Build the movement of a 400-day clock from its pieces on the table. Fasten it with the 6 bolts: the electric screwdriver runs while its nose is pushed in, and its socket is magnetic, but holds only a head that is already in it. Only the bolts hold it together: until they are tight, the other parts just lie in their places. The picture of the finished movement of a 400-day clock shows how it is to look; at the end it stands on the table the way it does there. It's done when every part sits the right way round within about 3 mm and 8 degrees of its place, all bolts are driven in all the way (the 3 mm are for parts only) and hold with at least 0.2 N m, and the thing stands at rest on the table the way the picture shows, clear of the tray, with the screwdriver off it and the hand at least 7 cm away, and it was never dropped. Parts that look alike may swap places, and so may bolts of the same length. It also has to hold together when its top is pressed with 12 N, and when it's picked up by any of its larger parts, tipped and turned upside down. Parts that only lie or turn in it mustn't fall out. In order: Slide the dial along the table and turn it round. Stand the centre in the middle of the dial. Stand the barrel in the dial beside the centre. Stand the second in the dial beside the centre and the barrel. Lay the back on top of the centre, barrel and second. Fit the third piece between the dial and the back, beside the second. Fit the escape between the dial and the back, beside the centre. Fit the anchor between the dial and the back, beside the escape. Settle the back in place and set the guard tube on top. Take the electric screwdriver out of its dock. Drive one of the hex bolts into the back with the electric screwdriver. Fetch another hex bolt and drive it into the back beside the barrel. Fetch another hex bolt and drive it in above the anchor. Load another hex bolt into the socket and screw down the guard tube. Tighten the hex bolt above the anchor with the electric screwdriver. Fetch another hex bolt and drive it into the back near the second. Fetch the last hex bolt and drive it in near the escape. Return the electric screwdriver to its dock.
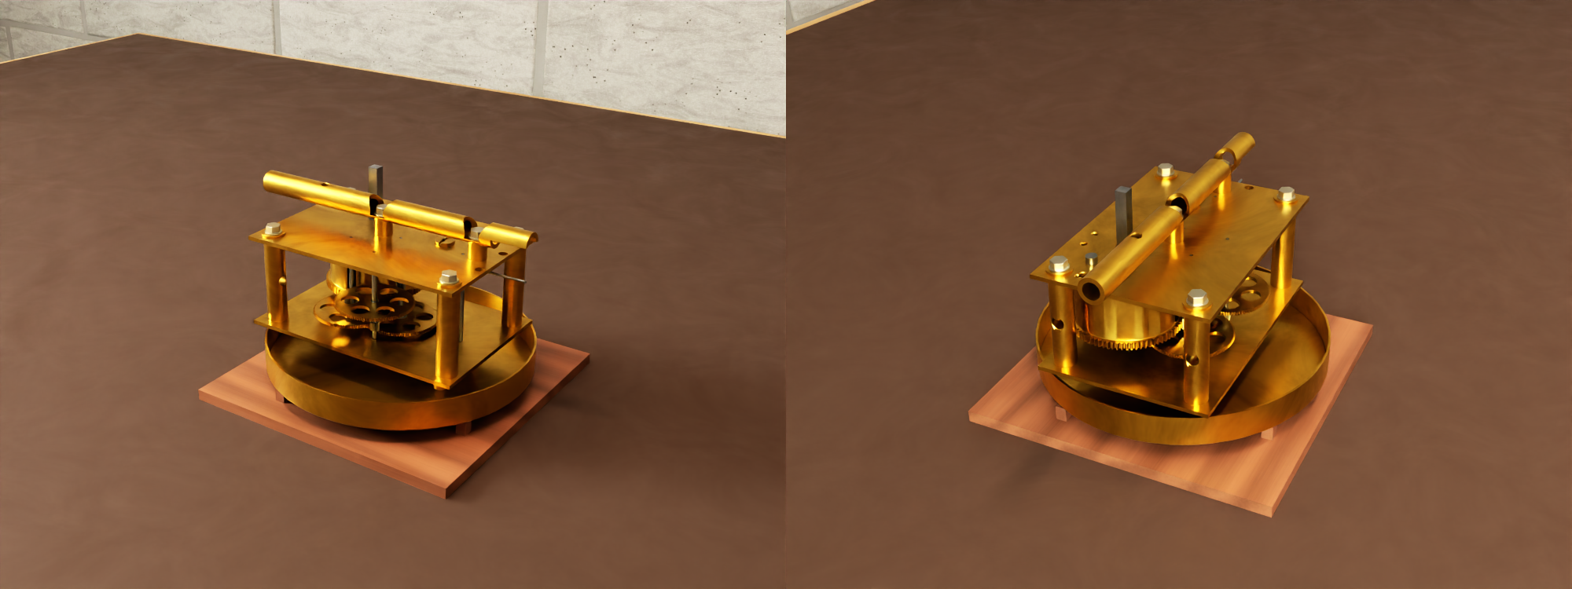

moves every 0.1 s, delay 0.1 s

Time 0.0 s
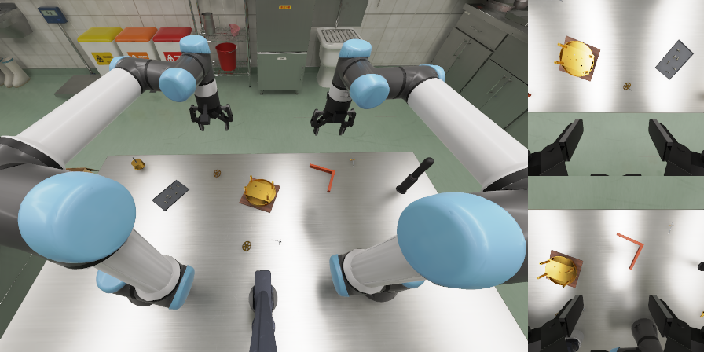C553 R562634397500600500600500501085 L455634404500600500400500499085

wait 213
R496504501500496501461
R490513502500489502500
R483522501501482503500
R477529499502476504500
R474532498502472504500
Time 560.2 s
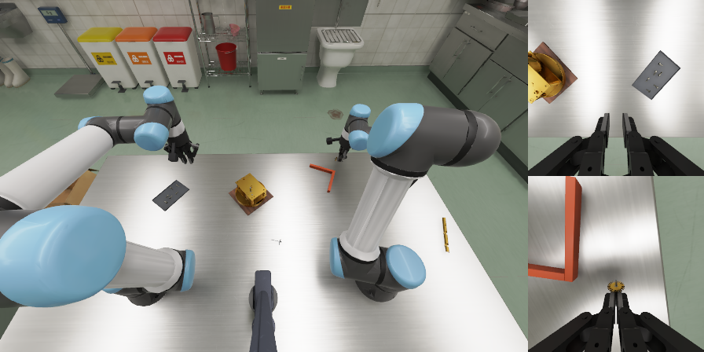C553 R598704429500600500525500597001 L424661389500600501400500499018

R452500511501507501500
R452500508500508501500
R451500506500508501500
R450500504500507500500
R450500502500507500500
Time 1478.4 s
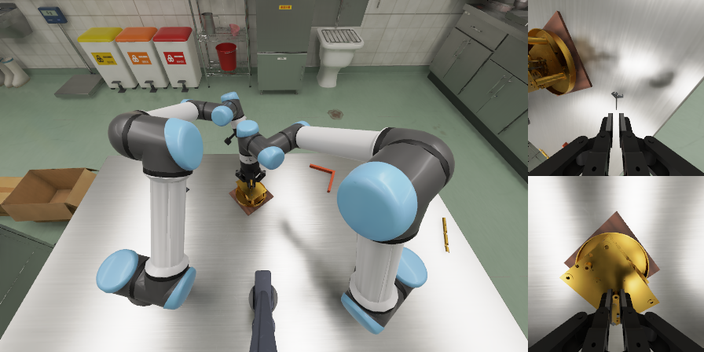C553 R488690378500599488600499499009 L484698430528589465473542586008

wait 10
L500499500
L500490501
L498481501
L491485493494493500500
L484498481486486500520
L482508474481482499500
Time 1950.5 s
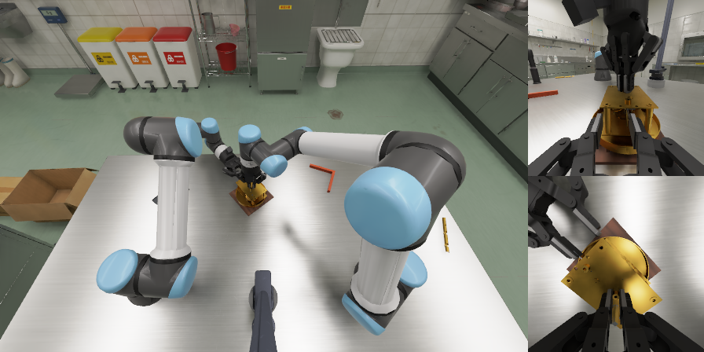C553 R488690377498600497600502491008 L478698397564503423423500436037

L502500502
L502501501
hold
L500500500
hold
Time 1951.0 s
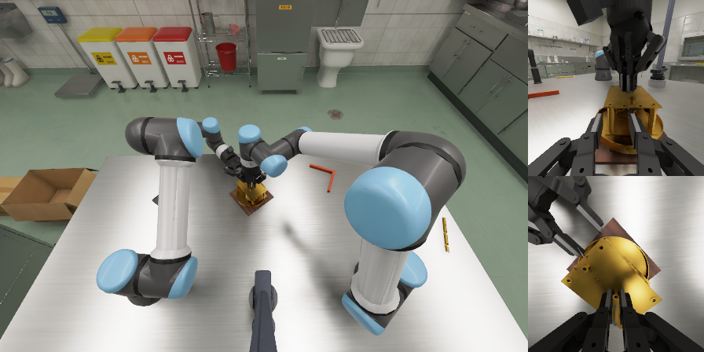C553 R488690377498600497600502491008 L479698398564503423423500436037

hold
hold
hold
hold
hold
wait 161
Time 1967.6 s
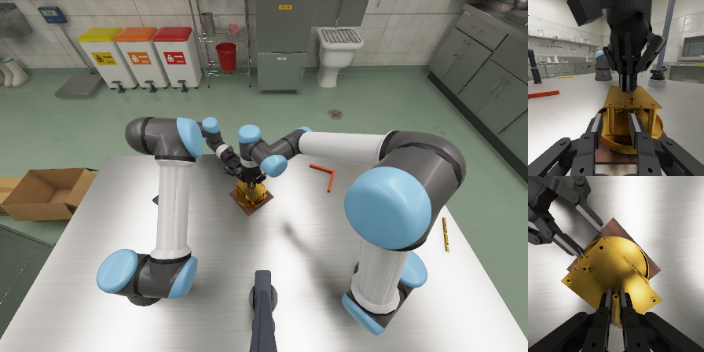C553 R488690377498600497600502491008 L479698398564503423423500436037

hold
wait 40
L497500499500499501500
L494500498
L492500501
R500500500 L490501505
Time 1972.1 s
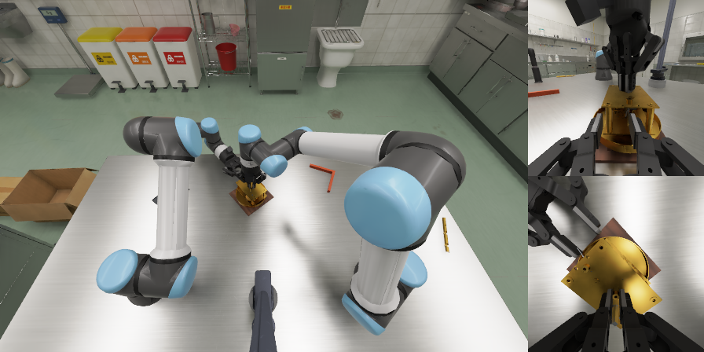C553 R488690377498600497600502491008 L478698398564504424424499436037

L488502505
L488502502
L488502500
L489502499
L493502500
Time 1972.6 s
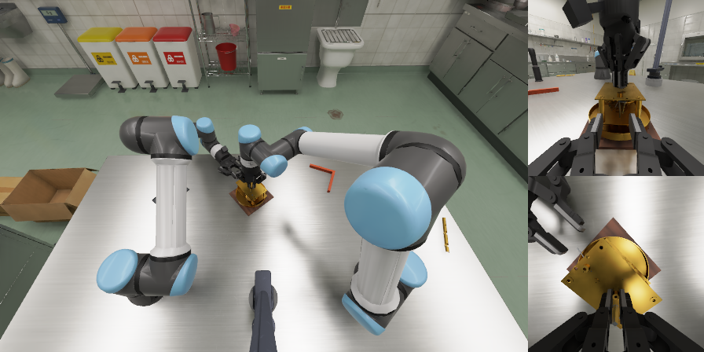C553 R488690377498600497600502491008 L472699399564504424424499435037

L498501500
hold
hold
hold
hold
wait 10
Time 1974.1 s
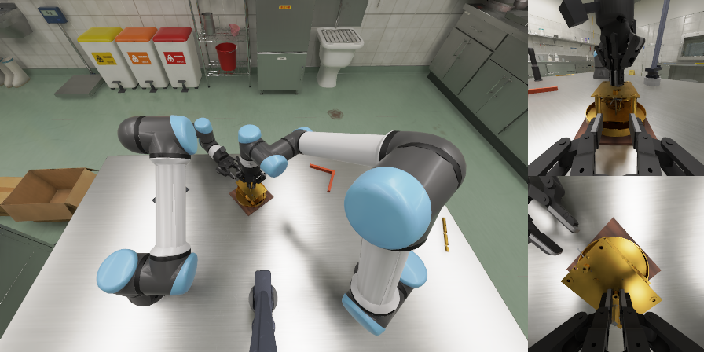C553 R488690377498600497600502491008 L470699399564504424424499436037

hold
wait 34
R500500500500500500514
R500500500500500500508
hold
hold
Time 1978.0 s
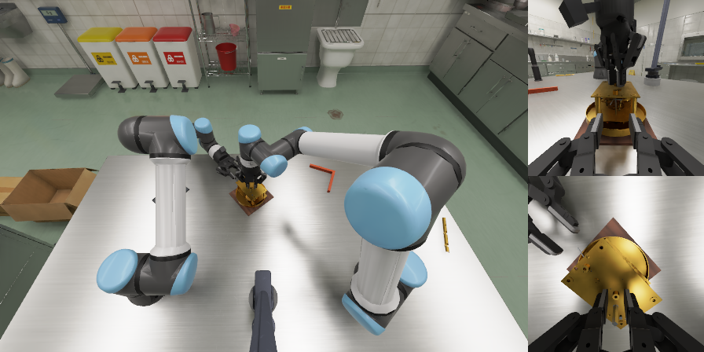C553 R488690377498600497600502491019 L470699399564504424424499436037

hold
R500498501
R500497502499500501500
R501498504498501503500
R501499505498501504500
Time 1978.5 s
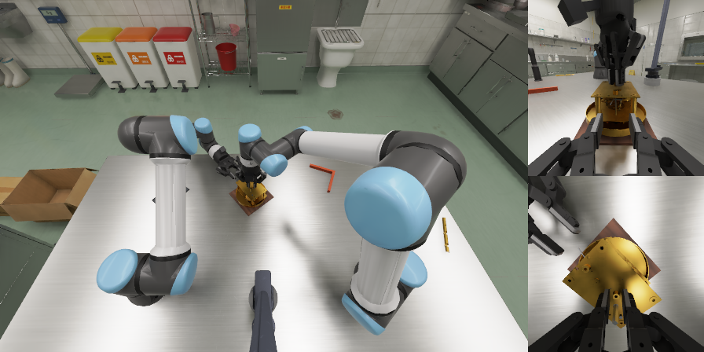C553 R488690378498600497600502491017 L470699399564504424424499436037

R501499505498500504500
R501500504498500503500
R500502502
hold
R500502500
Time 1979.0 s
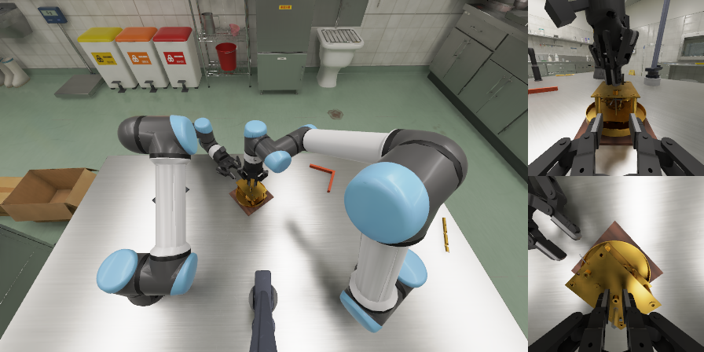C553 R488690380492599493599507490017 L470699399564504424424499436037

R500502500
hold
hold
hold
hold
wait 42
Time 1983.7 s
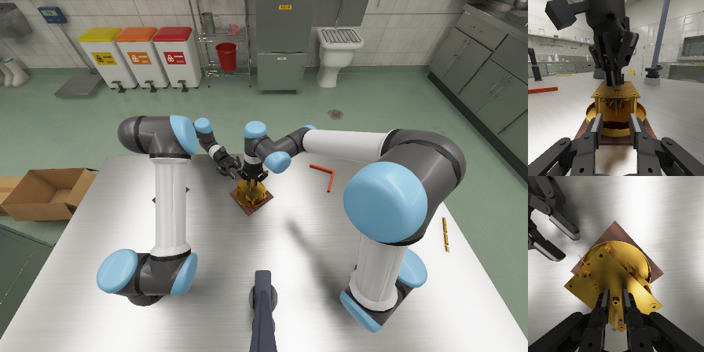C553 R488690380492599494599507490017 L470699399564504424424499436037

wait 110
R500501500
hold
hold
hold
hold
hold
hold
hold
hold
hold
hold
hold
hold
hold
hold
hold
hold
hold
hold
hold
hold
hold
hold
hold
hold
hold
hold
hold
hold
hold
hold
hold
hold
hold
hold
hold
hold
hold
hold
hold
hold
hold
hold
hold
hold
hold
hold
hold
hold
hold
hold
hold
hold
hold
hold
hold
hold
hold
hold
hold
hold
hold
hold
hold
hold
hold
hold
hold
hold
hold
hold
hold
hold
hold
hold
hold
L498499499503498497500
L496497498507495493500
L495496498509492490500
R500501500 L494496498511491489500
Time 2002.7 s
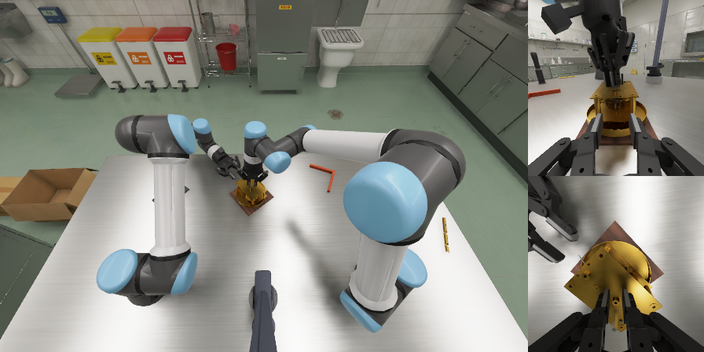C553 R488690380492599494599507490017 L469699399567504426426506433037

L494496497511492489500
L494495497511492489500
L495496496511492489500
L494496496511492490500
L495496496512492491500
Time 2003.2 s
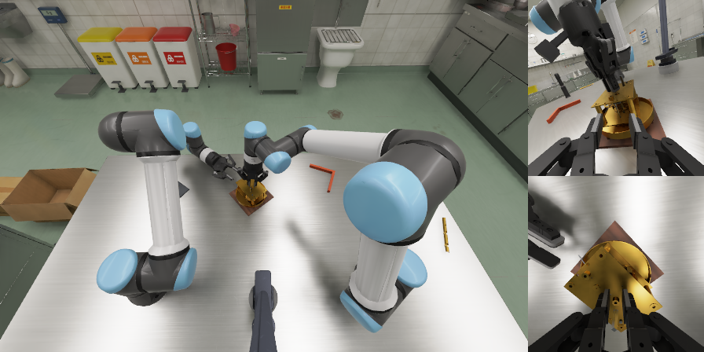C553 R488690380492599494599507490017 L466696397579502438442535427037

L497497496514492492500
L498498495515493492500
L498498495514494492500
L498498496514494493500
L498498496515493493500
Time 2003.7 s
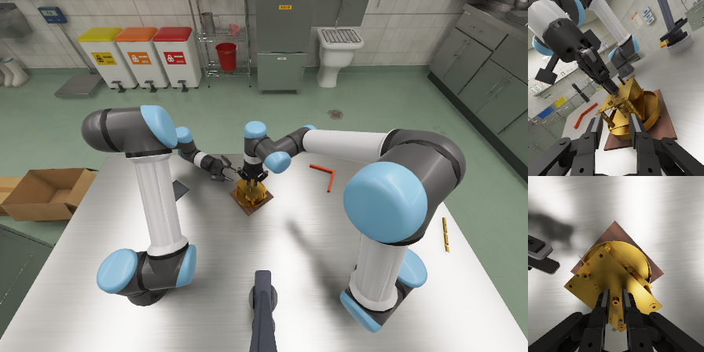C553 R488690380492599494599507490017 L464695395587502450460562432037

L498497496515493493500
L498498496514494493500
L498498496514494493500
L498498495514493492500
L498497496515493493500
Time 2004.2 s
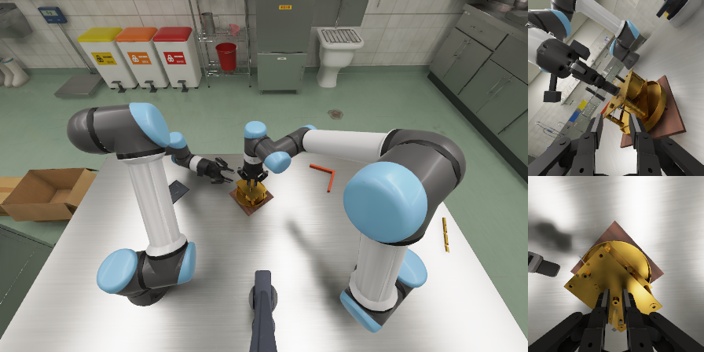C553 R488690380492599494599507490017 L463694392592502462477583449037

L499498497515495494500
L500500497516496494500
L501501497516496495500
L502501498517496496500
L502501499517496496500
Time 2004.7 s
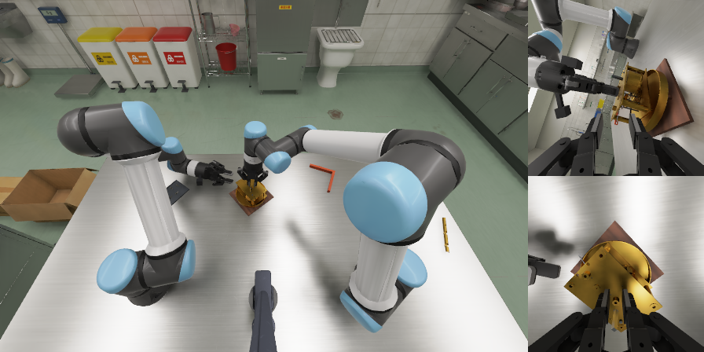C553 R488690380492599494599507490017 L463693390596500472492596473037

L502501499516496496500
L502500498516496496500
L502500498517496496500
L502500499517496496500
L501500499513497497500
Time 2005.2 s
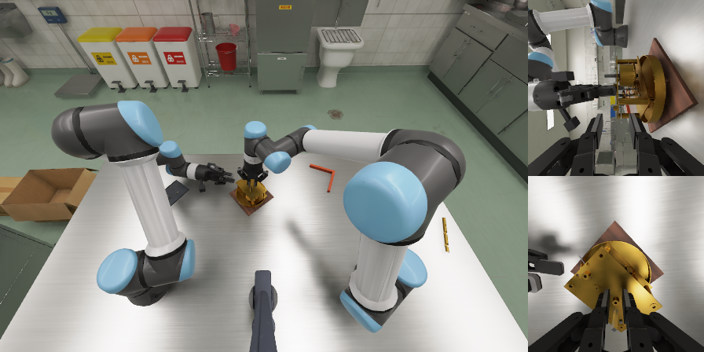C553 R488690380492599494599507490017 L464693390598500479501600505037

hold
hold
hold
hold
hold
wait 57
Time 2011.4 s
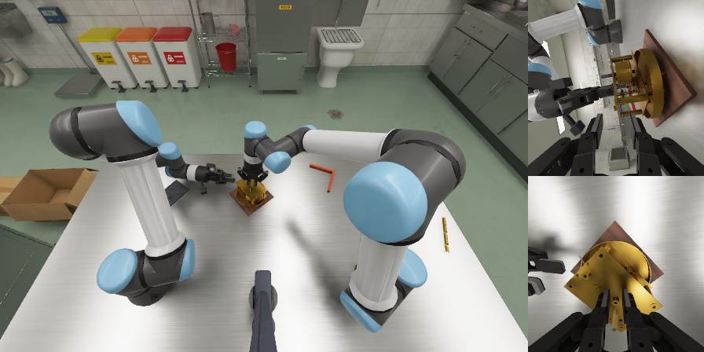C553 R488690380492599494599507490017 L464693389598500482503599516037

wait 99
L500500500500500500489
L500500500496501501500
L499500501489502503500
L498500501484503505500
L498500501483504505500
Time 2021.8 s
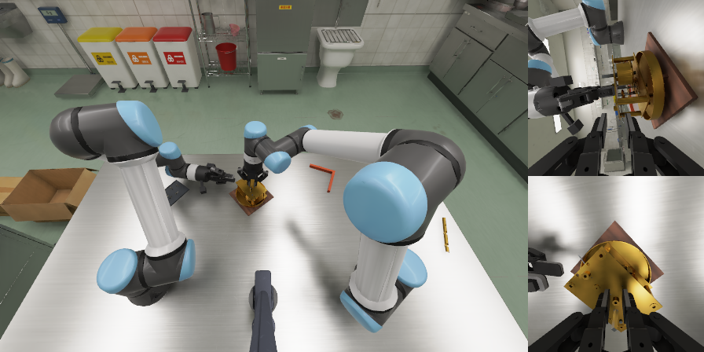C553 R488690380492599494599507490017 L464693389598500480501600509026

L499500501483504505500
L499501501483503505500
L498500500483503505500
L498500501484504505500
L499500501484504505500
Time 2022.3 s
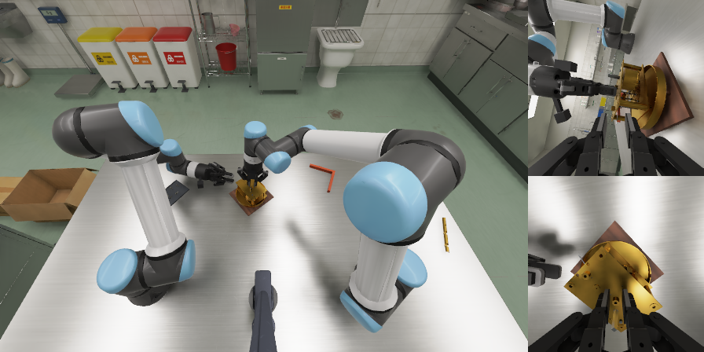C553 R488690380492599494599507490017 L463693390596502474491597476026

L499500500483504505500
L498500501483503505500
L498500500483503505500
L499501500484503506500
L500502500485503507500
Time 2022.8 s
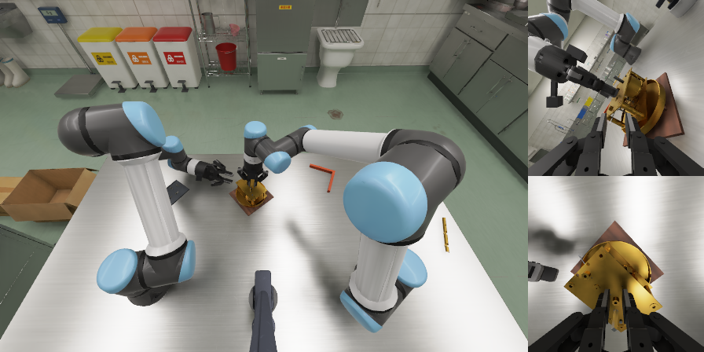C553 R488690380492599494599507490017 L462693390594502466480583448026

L500502499484503508500
L500503499484503508500
L500503499484502508500
L500502499485502508500
L500502499485502509500
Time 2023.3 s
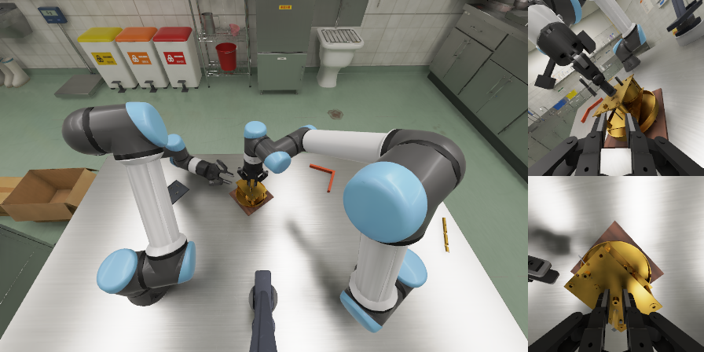C553 R488690380492599494599507490017 L462695390592505461466561428026

L500503499484502509500
L500503499484502508500
L500503498484503508500
L500503499485503508500
L500503499485502508500
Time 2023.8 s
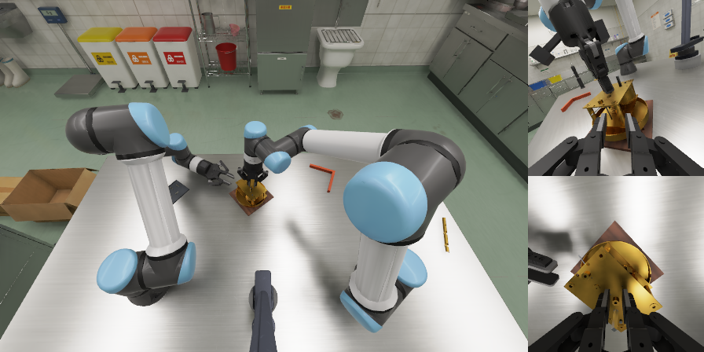C553 R488690380492599494599507490017 L462696389589506455455531416026

L501504498485502508500
L502505497485502508500
L504506497489502506500
L506508495495501503500
L506506496
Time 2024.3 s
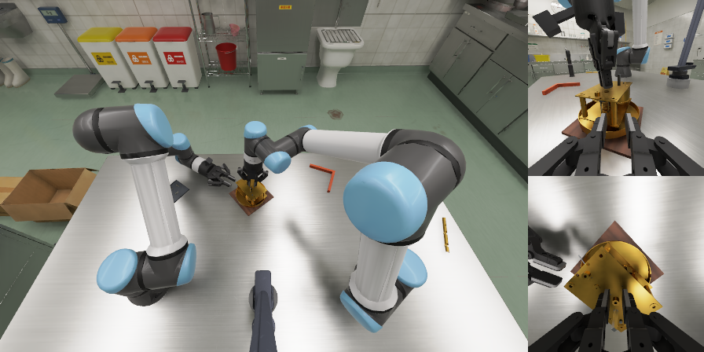C553 R488690380492599494599507490017 L463699388586506450450501414026

hold
hold
L500500500
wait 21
L501500499
L504500498
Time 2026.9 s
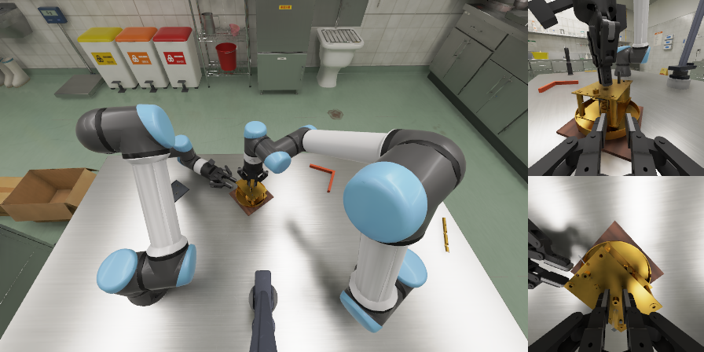C553 R488690380492599494599507490017 L465700387586507450449500414026

L507501496
L508501495
L508500495500500501500
L507500496
L508500496
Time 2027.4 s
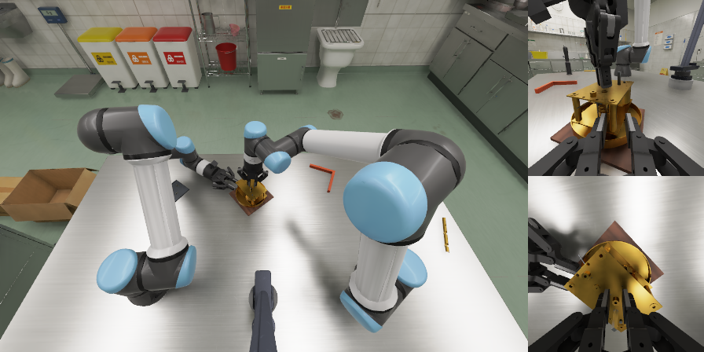C553 R488690380492599494599507490017 L469700385586507449449500414026

L508501496
L508501496
L507501496
L506500496
L505500497
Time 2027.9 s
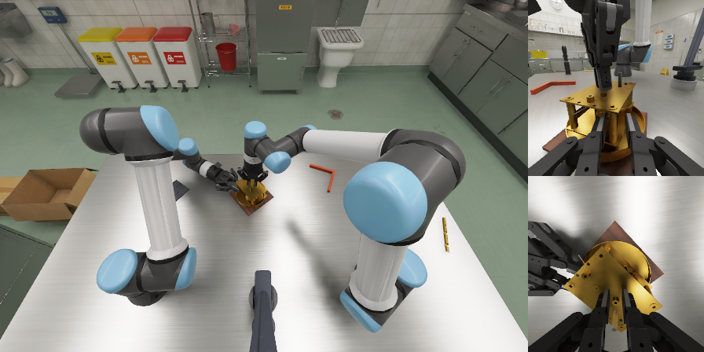C553 R488690380492599494599507490017 L473701382586507449449499414026

L504500498
hold
hold
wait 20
L500500499
L501500499
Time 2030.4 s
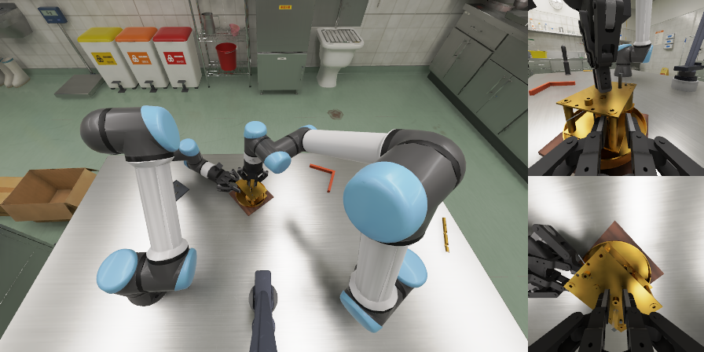C553 R488690380492599494599507490017 L474701382586507450449500414026

hold
L501500499
L501500499
L502500499
L502500499
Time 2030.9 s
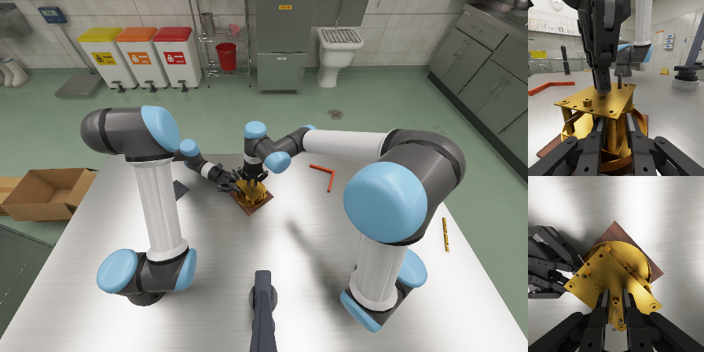C553 R488690380492599494599507490017 L474701381586507450449500414026

L502501499500501499500
hold
L502501499
L502500499
hold
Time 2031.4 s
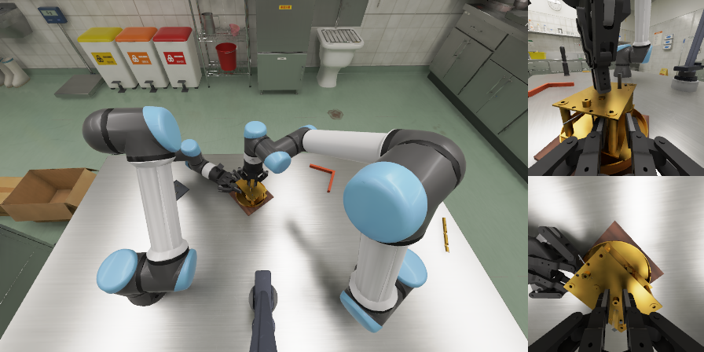C553 R488690380492599494599507490017 L475701381586506449449500414026

L501500499
hold
hold
hold
hold
hold
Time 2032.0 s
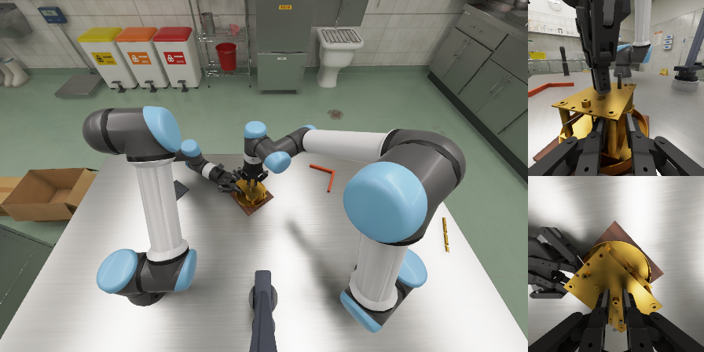C553 R488690380492599494599507490017 L475701381586506449449500414026

hold
hold
hold
hold
hold
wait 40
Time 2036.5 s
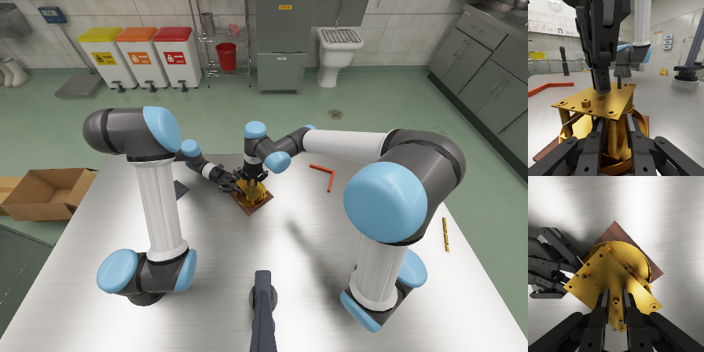C553 R488690380492599494599507490017 L475701381586506449449500414026

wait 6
L499500500
L497500502
L494500504
L491500506
L489499507
L488498508
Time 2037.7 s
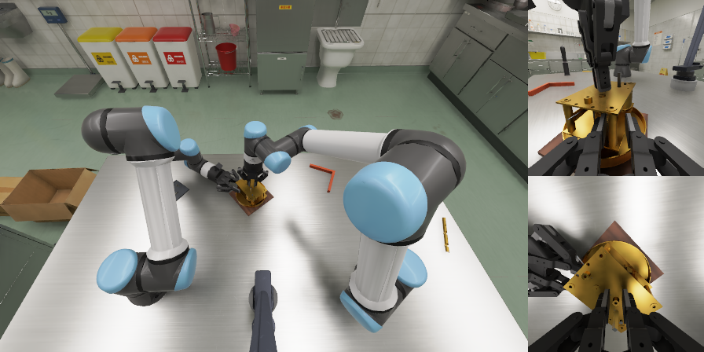C553 R488690380492599494599507490017 L473701382586507449449500414026

L488499507
L488499506
L488500506
L489500506
L490499506502499499500
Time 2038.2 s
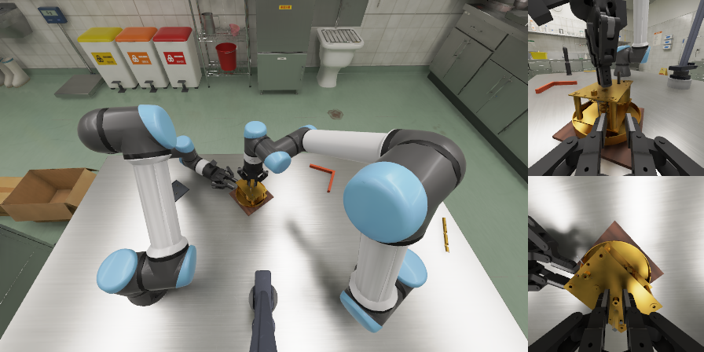C553 R488690380492599494599507490017 L466701386586507449449500414026

L494497504509497496500
L497496502514495493500
L499495501516494493500
L498496501516494493500
L498495501516494493500
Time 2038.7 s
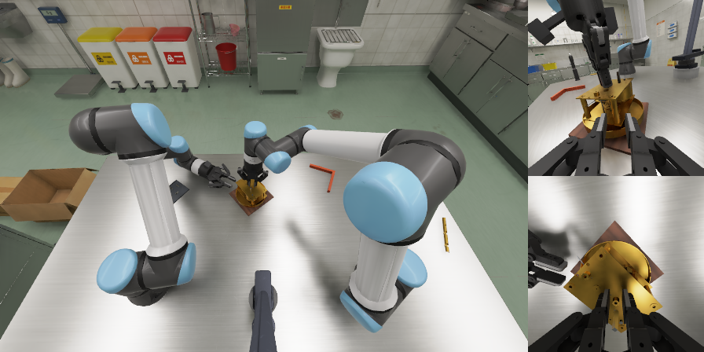C553 R488690380492599494599507490017 L463699388589508456455519413026

L498495501516494493500
L498495501516494493500
L498495501516493492500
L498495501516494492500
L498495501516494493500
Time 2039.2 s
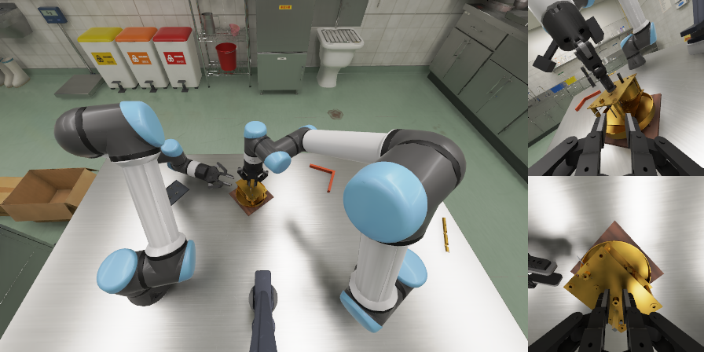C553 R488690380492599494599507490017 L462696388595506469470551419026

L498496501516494494500
L498496501516494494500
L499497500517495496500
L500499499517495498500
L500499499518494498500
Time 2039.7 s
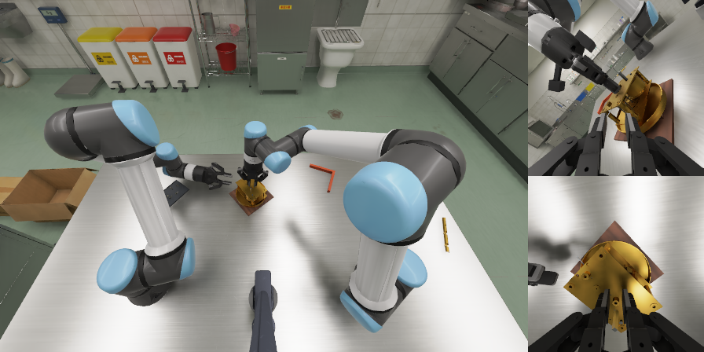C553 R488690380492599494599507490017 L461694389598503481485576437026

L500500498518494498500
L501499498517495499500
L501500498517495499500
L501500499518495499500
L500499499518495499500
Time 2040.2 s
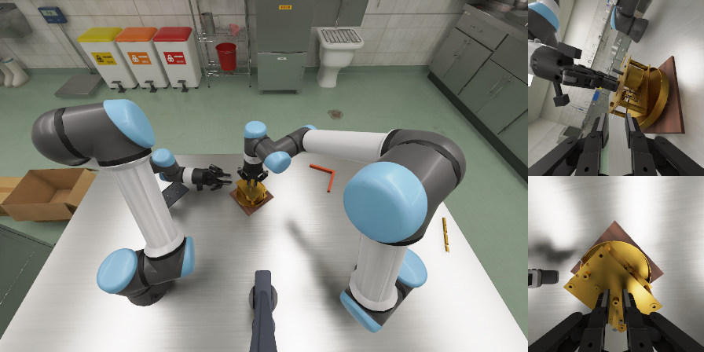C553 R488690380492599494599507490017 L462694388600505492493593465026

L500499499518494499500
L500500499517494499500
L501499498517495499500
L500499498517495499500
L500499498517495499500
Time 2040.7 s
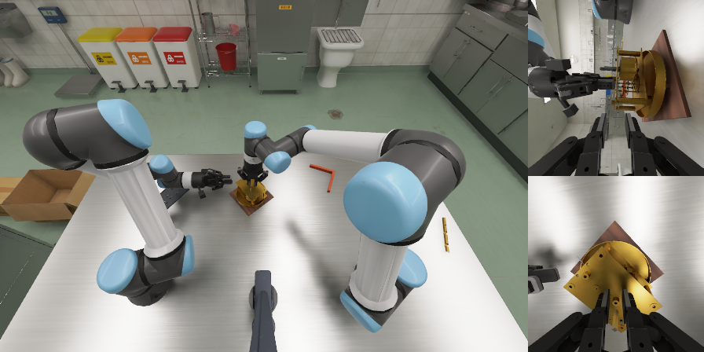C553 R488690380492599494599507490017 L462693387600503504497600497026

L500499499515496499500
L500500499508498499500
L500500500
L500500500500500500500
L500500500
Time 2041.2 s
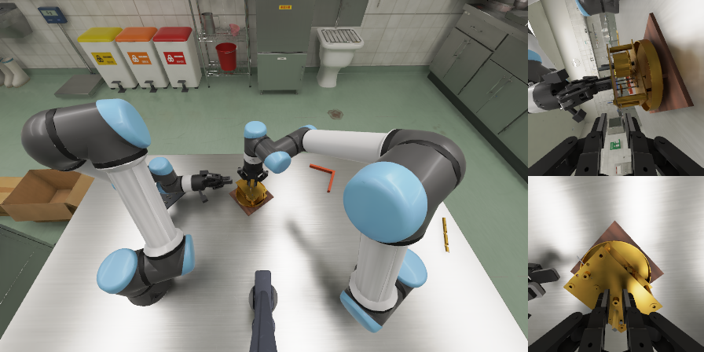C553 R488690380492599494599507490017 L462693387600500510498598517026

hold
hold
hold
hold
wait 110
L500500500497500500504
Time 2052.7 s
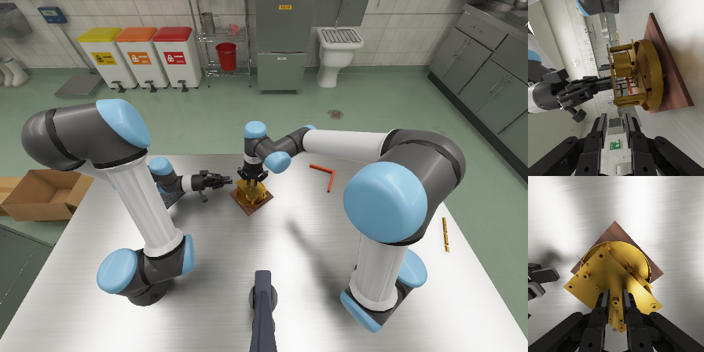C553 R488690380492599494599507490017 L462693387600500510498598517026

L499500499490499499500
L499500498484499498500
L499501498482499498500
L499501498483499498500
L499500498483499499500
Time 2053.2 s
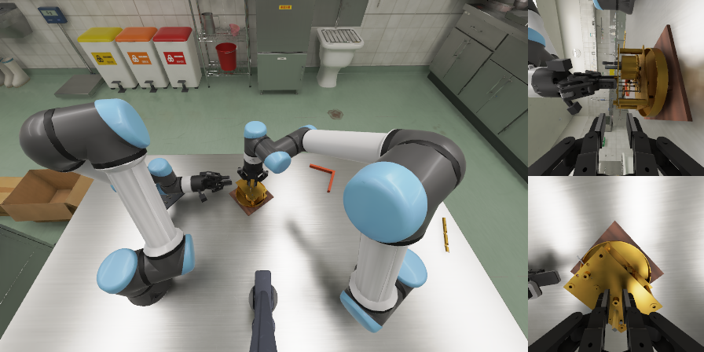C553 R488690380492599494599507490017 L461693386599500511500600493030

L499500498482499499500
L499500498482499498500
L498501498483499498500
L498501497483499498500
L499500497483499498500
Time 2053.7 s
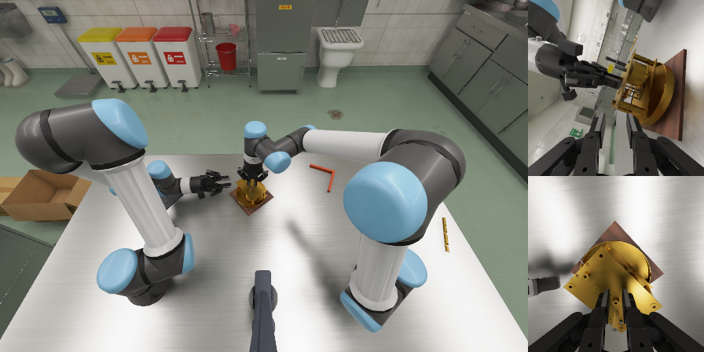C553 R488690380492599494599507490017 L460694385599501513504592462030

L499500498482499499500
L499501499482499499500
L499501499483499498500
L499502500483499497500
L499502500482499497500
